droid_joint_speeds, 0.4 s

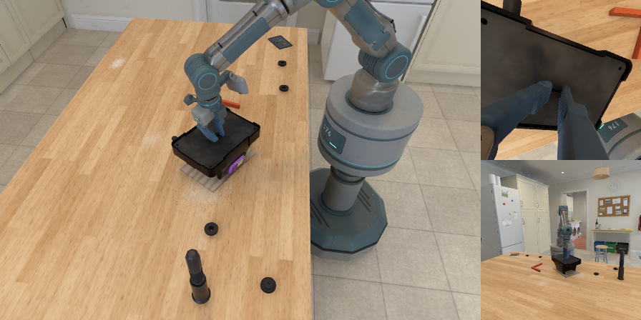R joints -1 40 84 -6 65 -115, 617 -11 132, -16 -9 -98, -86 -47 19, 17. Torso joints 106. Base. Camera 847 727 858, -26 -62 -74, -92 38 0

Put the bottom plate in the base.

[0.00, -0.02, 0.01, 0.00, 0.01, 0.00, 0.64, 0.000, 0.000, 0.000, 0.000]
